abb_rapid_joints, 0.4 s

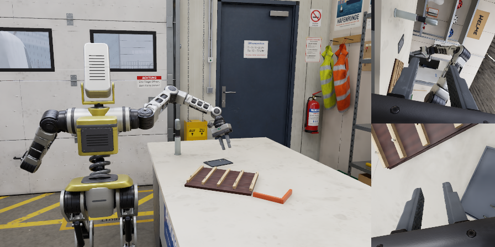R joints 116 30 101 90 39 50 126, 94 -676 878, -45 -16 -88, 59 68 -43, 28. L joints 22 29 -10 111 -65 72 36, 400 73 971, 0 -100 0, 0 0 100, 40. Torso joints 308. Base. Camera -1454 -124 1301, 96 -20 -17, -20 -98 0
T_ROB_R: MoveAbsJ [115.5,29.9,101.2,90.0,38.9,50.4,125.5], vmax, fine, tool0;
T_ROB_R: g_MoveTo 28.0;
T_ROB_L: MoveAbsJ [21.8,29.3,-10.4,110.7,-65.0,71.5,35.7], vmax, fine, tool0;
T_ROB_L: g_MoveTo 40.0;
Set_torso [307.9];
Set_base [0.0,0.0,0.0];

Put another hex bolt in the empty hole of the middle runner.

T_ROB_R: MoveAbsJ [111.1,28.7,105.3,83.3,32.7,56.4,120.1], vmax, fine, tool0;
